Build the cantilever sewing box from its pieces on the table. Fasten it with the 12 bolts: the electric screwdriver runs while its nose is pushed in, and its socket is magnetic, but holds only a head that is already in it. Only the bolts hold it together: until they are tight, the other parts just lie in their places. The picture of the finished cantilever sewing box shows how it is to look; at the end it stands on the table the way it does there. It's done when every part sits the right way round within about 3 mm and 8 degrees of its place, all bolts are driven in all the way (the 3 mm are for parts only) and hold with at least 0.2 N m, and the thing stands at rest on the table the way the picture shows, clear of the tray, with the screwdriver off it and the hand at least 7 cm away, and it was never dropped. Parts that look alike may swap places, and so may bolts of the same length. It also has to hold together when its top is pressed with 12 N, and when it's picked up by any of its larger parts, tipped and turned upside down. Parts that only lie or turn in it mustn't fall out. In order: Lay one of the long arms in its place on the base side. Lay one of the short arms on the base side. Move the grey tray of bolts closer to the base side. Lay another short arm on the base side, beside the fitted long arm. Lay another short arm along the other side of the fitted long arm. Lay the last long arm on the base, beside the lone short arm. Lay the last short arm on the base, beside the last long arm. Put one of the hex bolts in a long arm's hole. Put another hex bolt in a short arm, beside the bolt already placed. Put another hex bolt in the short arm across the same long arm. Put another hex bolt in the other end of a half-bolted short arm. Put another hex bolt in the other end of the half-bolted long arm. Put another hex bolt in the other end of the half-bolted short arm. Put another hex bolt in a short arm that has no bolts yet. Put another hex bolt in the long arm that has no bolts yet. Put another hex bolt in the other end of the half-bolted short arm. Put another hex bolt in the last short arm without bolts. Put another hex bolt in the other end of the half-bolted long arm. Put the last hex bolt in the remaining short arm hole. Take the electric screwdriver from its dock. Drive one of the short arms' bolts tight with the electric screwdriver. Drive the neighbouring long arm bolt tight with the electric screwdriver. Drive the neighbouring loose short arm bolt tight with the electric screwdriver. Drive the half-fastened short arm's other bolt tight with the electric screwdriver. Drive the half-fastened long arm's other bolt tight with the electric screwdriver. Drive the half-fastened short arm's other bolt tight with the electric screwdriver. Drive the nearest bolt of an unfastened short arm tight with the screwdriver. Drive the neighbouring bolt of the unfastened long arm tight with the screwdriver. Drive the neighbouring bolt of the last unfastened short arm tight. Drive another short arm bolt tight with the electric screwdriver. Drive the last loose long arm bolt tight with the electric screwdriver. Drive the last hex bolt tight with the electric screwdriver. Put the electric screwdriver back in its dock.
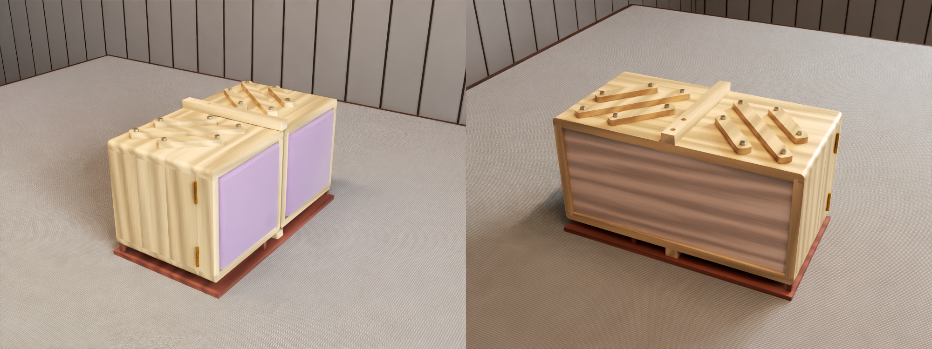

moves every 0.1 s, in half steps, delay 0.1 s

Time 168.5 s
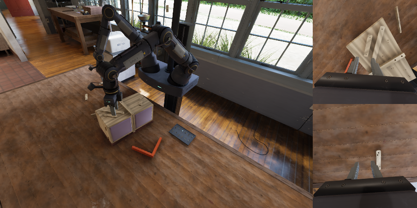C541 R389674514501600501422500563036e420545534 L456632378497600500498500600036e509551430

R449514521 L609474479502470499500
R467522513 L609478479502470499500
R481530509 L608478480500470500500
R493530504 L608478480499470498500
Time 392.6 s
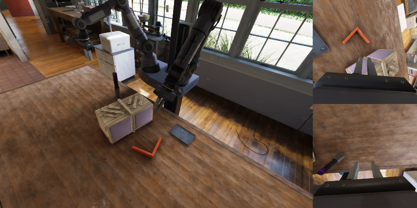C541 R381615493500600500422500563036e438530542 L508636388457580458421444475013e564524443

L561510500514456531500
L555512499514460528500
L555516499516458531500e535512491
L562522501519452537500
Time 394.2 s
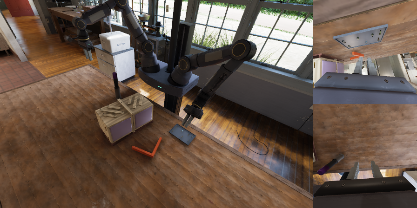C541 R381615493500600500422500563036e438530542 L553669388446553435569483430013e612564421

L525548502515478529500
L514538501509488516500
L506522500504496507500
hold
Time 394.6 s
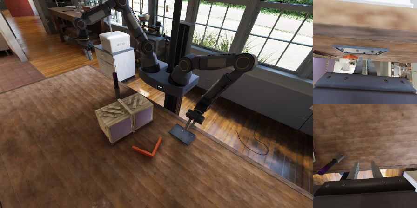C541 R381615493500600500422500563036e438530541 L556677388446550433578500437013e619576421

hold
hold
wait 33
L498500501
L491500492
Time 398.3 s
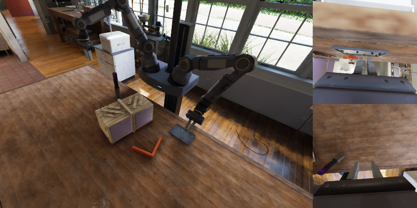C541 R381615493500600500422500563036e438530541 L556677388446550433578500437013e619576421

L483500483
L479504476
L479506476
L483506480
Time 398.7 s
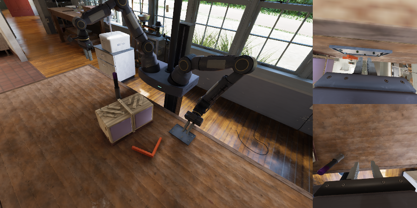C541 R381615493500600500422500563036e438530541 L553678384446550433578500437013e617577418

L488508489
L492510494
L495510494
L496508495
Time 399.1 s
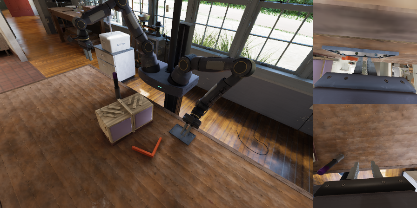C541 R381615493500600500422500563036e438530542 L550680381446550433578500437013e616580415

L497508497
L497504500
hold
hold
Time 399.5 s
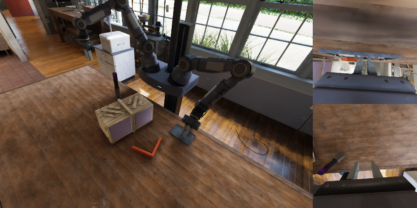C541 R381615493500600500422500563036e438530542 L550681380446550433578500437013e615582415

L501500502499500498487
hold
hold
hold
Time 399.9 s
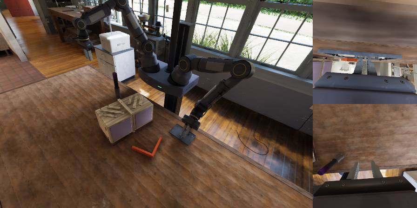C541 R381615493500600500422500563036e438530541 L549681380446550432578499437013e615582415

hold
hold
hold
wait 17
L498486501499502496500
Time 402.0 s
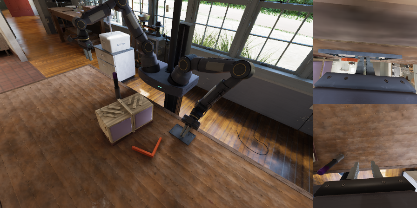C541 R381615493500600500422500563036e438530541 L549681380446550433578499437006e615582414

L493468504496504490500
L473448508492512475500
L455436510484522461500
L442432513482528452500
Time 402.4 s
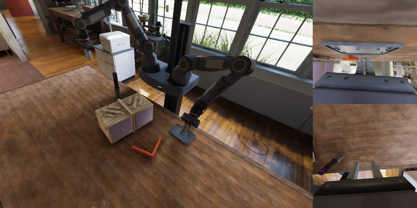C541 R381614493500600500422500563036e438530542 L547676381447553433575491434006e611574414

L438428514482532449500
L434426513481534448500
L434428513482534449500
L434430513485536449500
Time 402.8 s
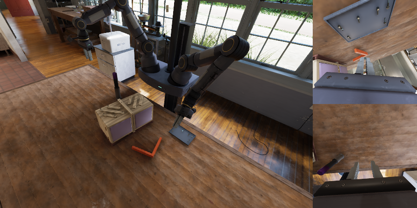C541 R381615493500600500422500563036e438530542 L532659383455563437545455423006e585547416

L434432513485536449500
L434436513487538452500
L438444514489536457500
L442450513490534461500e457458560
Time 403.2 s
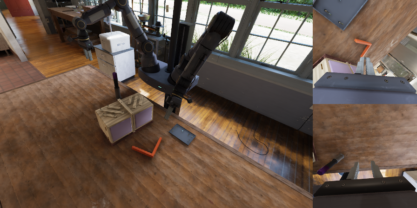C541 R381615493500600500422500563036e438530542 L518646386462572441505438421006e570531431

L444456512491534463500
L445460511492534464500
L445464511494534466500
L447468512495532467500
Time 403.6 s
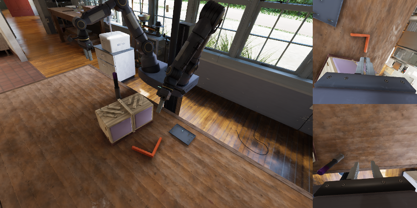C541 R381615493500600500422500563036e438530542 L507637388468577445470437428006e562525441

L444472512495534467500e462492520
L435474514494538463500
L428478515497542460500
L418486519498546459500
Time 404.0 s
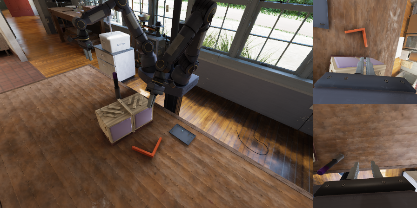C541 R381615493500600500422500563036e438530542 L494631390475583449439446442006e554524443

L415494519500548457500
L411502520500550457500
L407510521500552460500
L405514519501552462500
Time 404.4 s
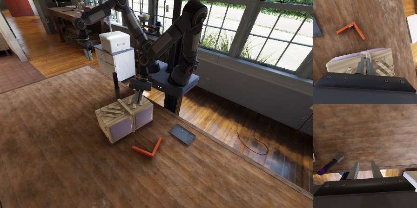C541 R381615493500600500422500563036e438530542 L478630393484588455413466465006e544528439

L407514518504552462500
L421514513505546469500
L438516512504538475500
L463518506502524485500
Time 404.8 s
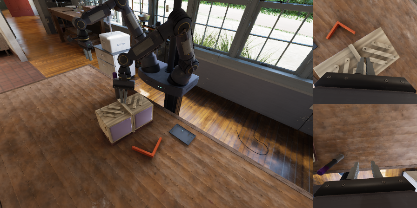C541 R381615493500600500422500563036e438530542 L457634397494592462400494502006e524539431

L484520503500512494500
L497514500
hold
hold
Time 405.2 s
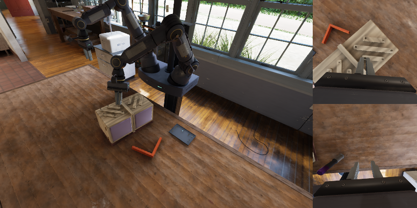C541 R381615494500600500422500563036e438530542 L453637398495593463401499510006e522541430

hold
hold
L503498500502500499500
hold
hold
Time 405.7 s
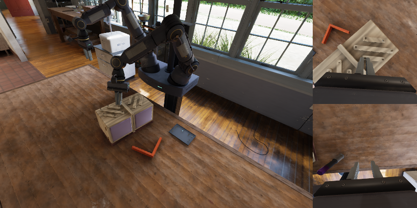C541 R381615494500600500422500563036e438530542 L453637398496593464401499510006e522542430

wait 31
L506504500
L507510499
L507514499
L506510500
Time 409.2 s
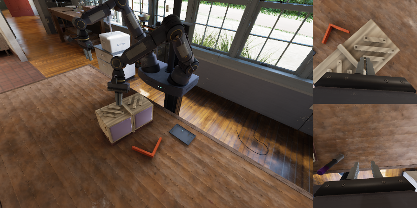C541 R381615494500600500422500563036e438530542 L453638398496593464401500510006e521542430

hold
L503500500
hold
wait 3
L501500502
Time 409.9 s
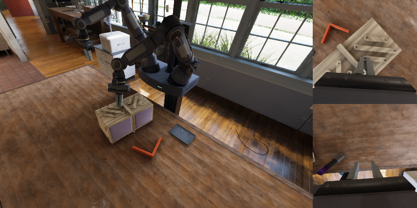C541 R381615494500600500422500563036e438530542 L454640398496593464401500510006e521542429

L501502502
L501504502
hold
L503498500
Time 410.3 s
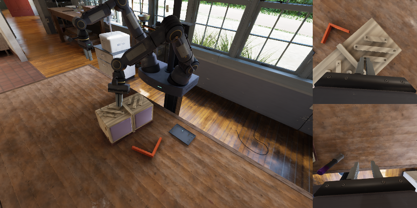C541 R381615494500600500422500563036e438530542 L454640398496593464401500510006e521542429

hold
hold
hold
hold
hold
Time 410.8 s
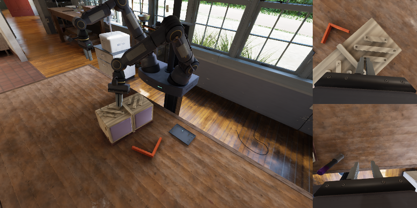C541 R381615494500600500422500563036e438530542 L454640398496593464401500510006e521542429

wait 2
L503500500
L504500502
L504500505
hold
L502500499
L502500496
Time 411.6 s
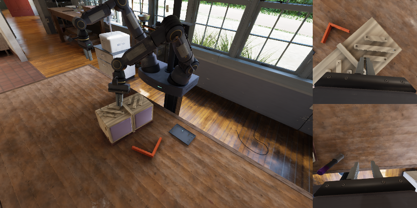C541 R381615494500600500422500563036e438530542 L454640398496593464401500510006e521542429

L500500500
L501500504
L501500502
L502500499
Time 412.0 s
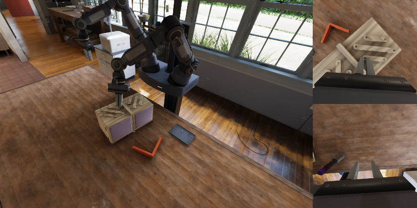C541 R381615494500600500422500563036e438530542 L453640398496593464401500510006e521542429

L501500502
L501500504
L501500502
L500500497
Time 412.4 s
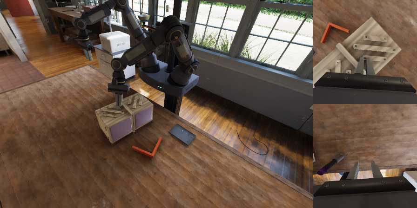C541 R381615493500600500422500563036e438530542 L453640398496593464401500510006e521543429

hold
L501498502
L501500502
L503500500
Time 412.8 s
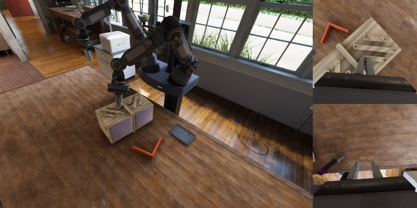C541 R381615494500600500422500563036e438530542 L453640398496593464401500510006e520543429

hold
hold
hold
hold
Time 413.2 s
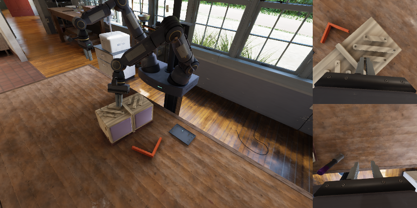C541 R381615494500600500422500563036e438530542 L453641398496593464401500510006e520543429

hold
L503500500
L503504500
hold
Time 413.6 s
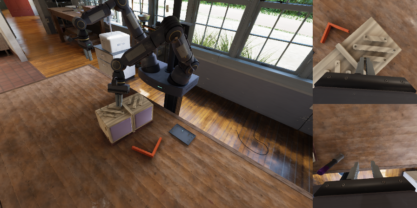C541 R381615494500600500422500563036e438530542 L453641398496593464401500510006e520543429

L503502500
hold
hold
hold
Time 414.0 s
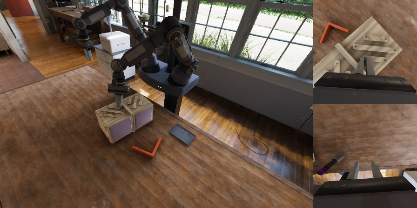C541 R381615494500600500422500563036e438530542 L453641398496593464401500510006e520543429

hold
hold
hold
hold
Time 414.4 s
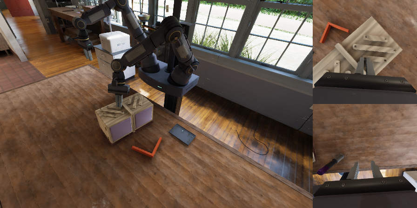C541 R381615494500600500422500563036e438530542 L453641398496593464401500510006e520543429

hold
hold
hold
hold
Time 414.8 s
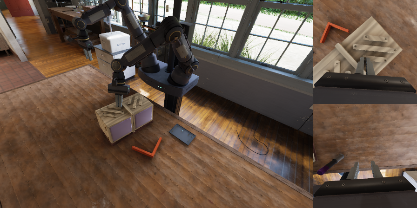C541 R381615494500600500422500563036e438530542 L453641398496593464401500510006e520543429

hold
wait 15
L503498500500500500514
hold
hold
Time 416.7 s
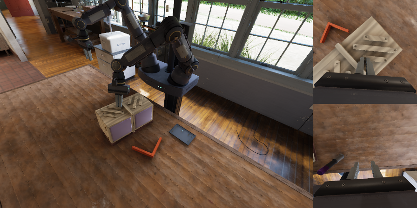C541 R381615494500600500422500563036e438530542 L453641398496593464401500510006e520543429

hold
hold
hold
L503494500498498501500
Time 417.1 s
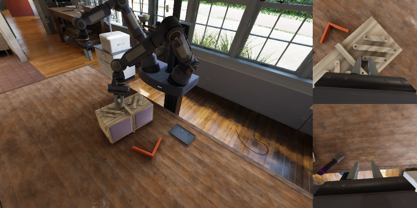C541 R381615494500600500422500563036e438530542 L453641398496593464401500510020e520543429

L503478500500496503500
L514462501498492507508
L535454501496480514500
L562458501496468522500
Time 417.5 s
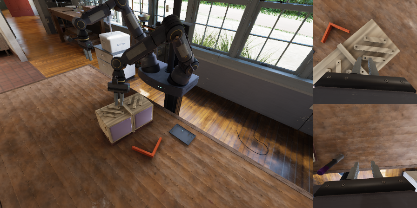C541 R381615493500600500422500563036e438530542 L455636398494593463400496506020e525539431

L588466503495456531500
L606478503496448535500
L612484503496448538500
L612486500497448540500
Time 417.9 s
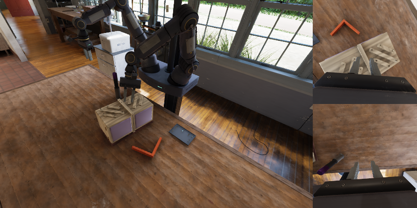C541 R381615494500600500422500563036e438530542 L473630398487589457407474475028e543528438

L613490499499448541500
L611494499500448543500
L608496498501448544500
L605498498504450544500
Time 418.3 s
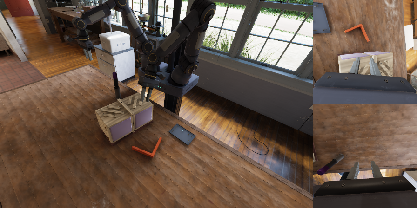C541 R381615493500600500422500563036e438530542 L495629398478583450433449445028e562523446

L605504498506450546500
L598510499506454546500
L577514499505462539500
L562514498506468532500
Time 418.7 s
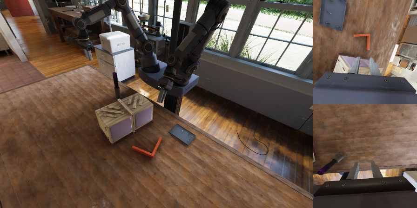C541 R381615493500600500422500563036e438530542 L516630397470577444474437427028e578523453

L553514496505472527500
L551516498505474527500
L547520499504476529500
L541522498505478527500
